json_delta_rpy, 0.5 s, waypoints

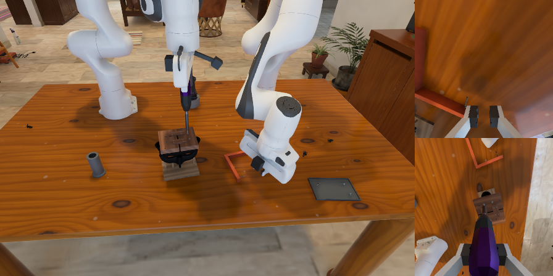R 446 -12 336, 1 0 -100, 99 -10 1, 32. L 542 236 52, -11 -10 -99, 78 61 -15, 15. Camera 1118 3 669, -78 6 -63, 7 100 1

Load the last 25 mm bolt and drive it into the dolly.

{"right": {"position": {"x": -0.1, "y": -0.6, "z": 1.7}, "grip": 0.29}, "left": {"position": {"x": -9.5, "y": -21.4, "z": -16.0}, "rotation": {"roll": 5.6, "pitch": -6.5, "yaw": -9.9}}}
